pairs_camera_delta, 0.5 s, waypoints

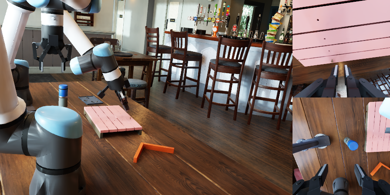R -348 -114 1018, -9 96 27, 93 -1 37, 64. L -97 36 1274, 31 84 44, -30 -36 88, 14. Camera 1239, 10 -96 -27

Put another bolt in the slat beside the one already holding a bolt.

R: position x=+0 y=+0 z=+0 | L: position x=-50 y=-34 z=+79 rotation rx=+16.4 ry=+12.5 rz=+25.1 grip=+17
